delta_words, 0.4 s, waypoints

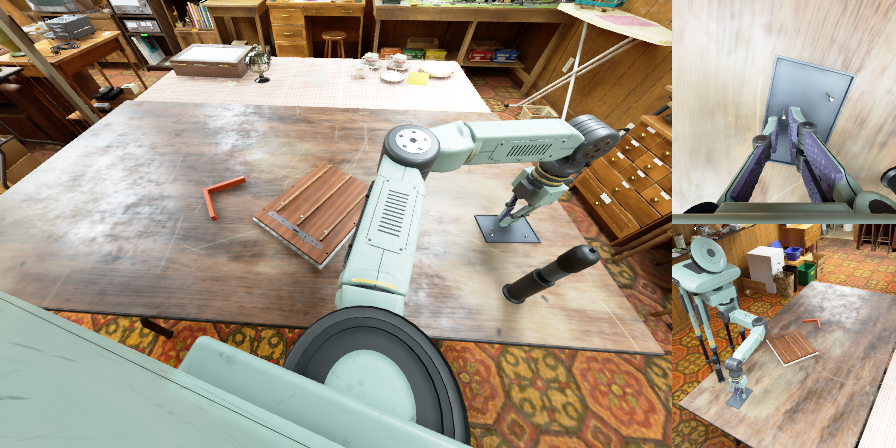R 485 498 393, 0 100 0, 21 0 -98, 12. Base. Head 19 53. Camera 1286, 0 80 60, 100 0 0

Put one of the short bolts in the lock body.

R right 1 down 10 ccw 1 open 1 B500500500 E499500
